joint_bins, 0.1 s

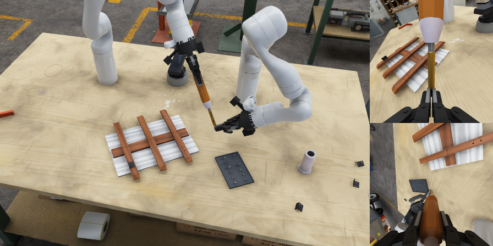R joints 72 15 1 111 28 25 -163, 281 147 253, 35 43 -83, -84 -25 -49, 31. L joints -1 52 39 124 -62 86 -155, 356 254 93, -7 -81 -58, -93 26 -26, 2. Camera 1254 307 1014, -69 -15 -71, -21 98 0

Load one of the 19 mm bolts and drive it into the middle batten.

128 128 128 128 128 128 128 0 128 128 128 128 128 128 128 14
